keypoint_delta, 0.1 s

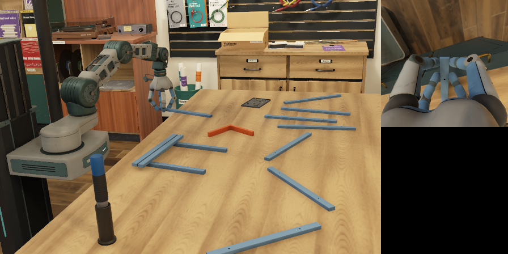R -169 626 2154, 0 100 0, 98 0 18, 35, tips 0 -27 158, 27 0 158, 0 27 158, -26 0 158. Base. Camera 1400, -2 32 95, 100 5 0

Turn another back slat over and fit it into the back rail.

R500500500518500503482500497t500511496i484500493m500484492r515500493
